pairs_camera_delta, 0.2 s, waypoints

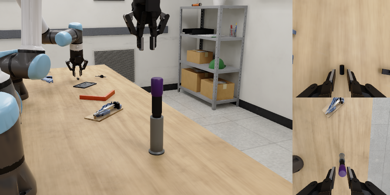R 1 -161 828, 0 96 28, 93 -11 35, 28. L -420 -152 1758, -8 88 46, 92 -11 37, 28. Camera 1163, 0 -96 -29

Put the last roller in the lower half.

R: position x=+0 y=+0 z=+0 | L: position x=-1 y=-3 z=+3 rotation rx=-8.5 ry=+1.1 rz=-3.3
